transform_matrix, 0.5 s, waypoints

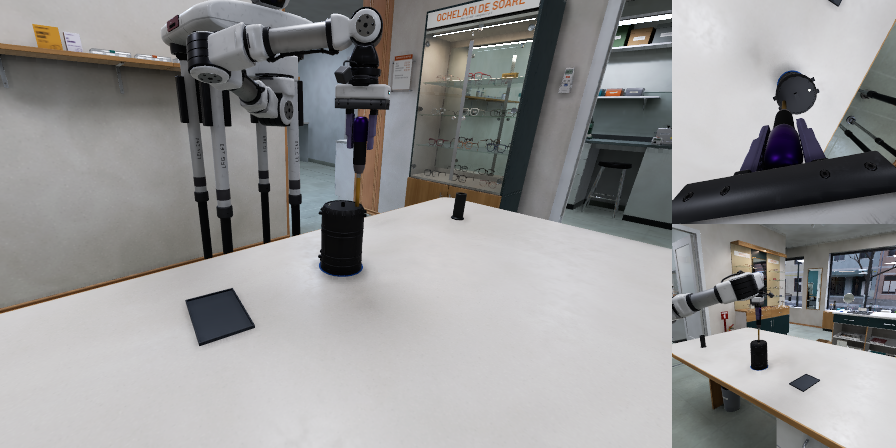R 726 -66 312, 0 0 -100, -86 -51 0, 35. Base. Camera 1242 -581 377, -71 62 -34, 65 76 3
matrix: 0.508 -0.861 0.000 0.726 -0.861 -0.508 0.002 -0.066 -0.002 -0.001 -1.000 0.312; gripper: 0.035
base: 0.000 0.000 0.000

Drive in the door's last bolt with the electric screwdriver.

matrix: 0.507 -0.862 0.001 0.727 -0.862 -0.507 0.000 -0.067 0.000 -0.001 -1.000 0.308; gripper: 0.001
base: 0.000 0.001 0.000
